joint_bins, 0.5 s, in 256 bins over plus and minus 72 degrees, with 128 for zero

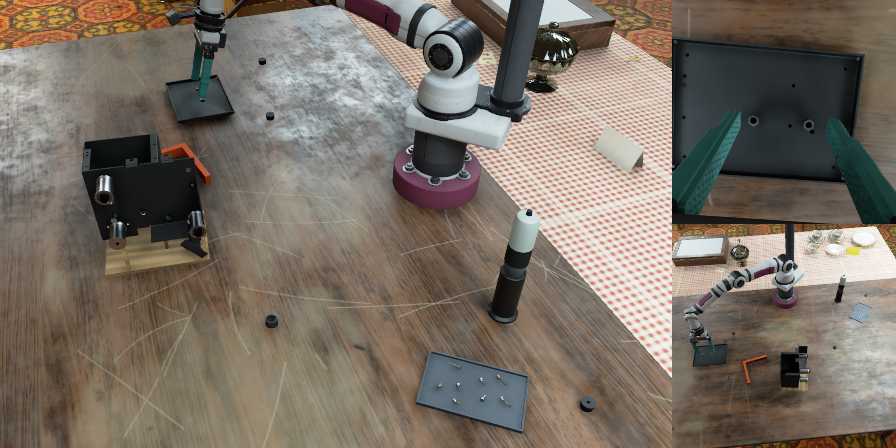R joints 102 75 35 -5 73 97, -73 -605 39, 19 -19 -96, -71 -70 0, 76. Camera 1024 250 795, -68 -31 -66, -42 91 1

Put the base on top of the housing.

128 130 128 129 126 129 242
